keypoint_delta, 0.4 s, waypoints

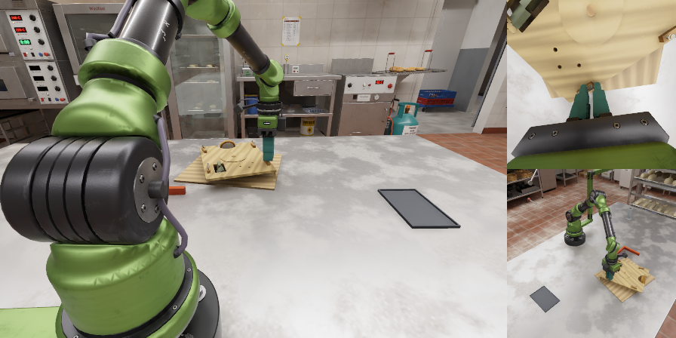R 41 258 640, 0 100 0, 17 0 99, 12. Camera 314, -1 43 90, 100 1 0

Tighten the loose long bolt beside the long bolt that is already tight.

R499500503508500495492500504
